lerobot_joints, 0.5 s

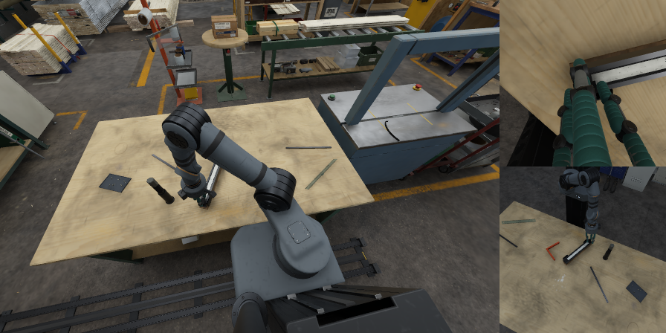R joints -16 -44 47 122 5 5 -47, 387 343 76, 5 10 -99, 99 13 7, 39. Torso joints 806. Base. Camera 10 156 868, 55 -10 -83, -18 -98 0
{"j1.pos": -15.9, "j2.pos": -43.5, "j3.pos": 47.5, "j4.pos": 121.6, "j5.pos": 5.5, "j6.pos": 4.6, "j7.pos": -46.6, "grip.pos": 31, "t1.pos": 806.1, "forward.pos": 0.0, "left.pos": 0.0, "turn_left.pos": 0.0}

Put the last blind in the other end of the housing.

{"j1.pos": -13.7, "j2.pos": -46.7, "j3.pos": 49.0, "j4.pos": 120.0, "j5.pos": 8.1, "j6.pos": 4.1, "j7.pos": -48.6, "grip.pos": 30, "t1.pos": 806.1, "forward.pos": 0.0, "left.pos": 0.0, "turn_left.pos": 0.0}
